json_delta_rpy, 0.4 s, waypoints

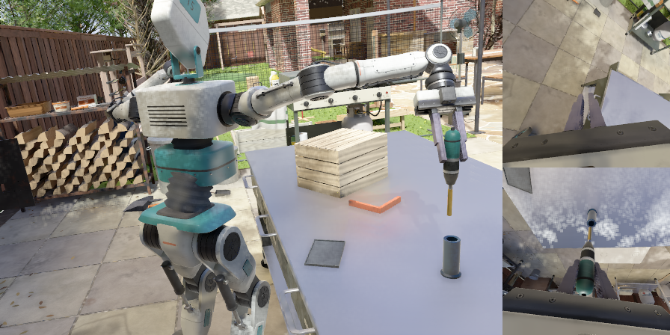R -35 -858 1070, -52 -24 -82, 43 -90 0, 34. L 489 372 1068, 49 10 -87, 83 -35 43, 12. Base. Camera -1069 -991 1380, 79 54 -29, 53 -84 -11

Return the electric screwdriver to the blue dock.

{"right": {"position": {"x": -6.0, "y": -7.8, "z": -35.0}, "rotation": {"roll": -0.5, "pitch": 0.3, "yaw": -3.1}, "grip": 0.00}, "left": {"position": {"x": -0.6, "y": 1.0, "z": -0.2}, "rotation": {"roll": 0.0, "pitch": -0.2, "yaw": 0.4}}}
